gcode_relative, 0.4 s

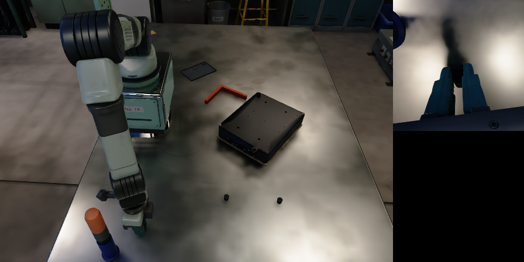R 70 -464 19, 0 0 -100, 0 100 0, 16. Camera 265 -872 831, -5 70 -71, 100 7 -1

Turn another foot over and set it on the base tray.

G91 G1 X-2.4 Y0.6 Z-3.8 A-0.1 B0.0 C-0.5 S30.8
